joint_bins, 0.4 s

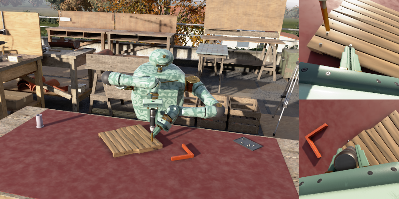R joints 130 21 -98 94 -120 98 -136, 612 -58 181, 37 1 -93, 0 -100 -1, 32. L joints 89 30 -88 120 52 -59 -117, 527 -51 42, 45 -65 -61, -82 -57 0, 2. Torso joints 149. Base. Camera 2092 -129 826, -94 3 -33, 2 100 3

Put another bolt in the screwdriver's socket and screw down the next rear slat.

117 171 154 127 170 129 115 0 132 128 129 131 133 125 130 0 128 128 128 128
